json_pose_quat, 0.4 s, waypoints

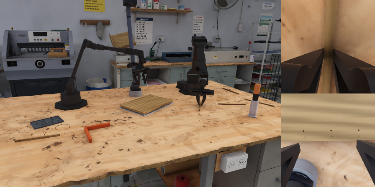R 151 -5 893, 7 2 -100, 53 -84 2, 66. L 365 331 772, 0 0 -100, -63 -78 0, 8. Camera 1417 -471 1230, -90 33 -29, 34 94 1
{"right": {"position": [0.151, -0.005, 0.893], "rotation": [0.000, -0.960, -0.278, -0.036], "gripper": 0.066}, "left": {"position": [0.365, 0.331, 0.772], "rotation": [0.000, 0.943, -0.334, -0.002], "gripper": 0.008}}

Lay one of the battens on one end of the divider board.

{"right": {"position": [0.167, -0.028, 0.889], "rotation": [0.008, -0.966, -0.257, -0.011]}, "left": {"position": [0.365, 0.331, 0.792], "rotation": [0.000, 0.942, -0.335, -0.001], "gripper": 0.000}}
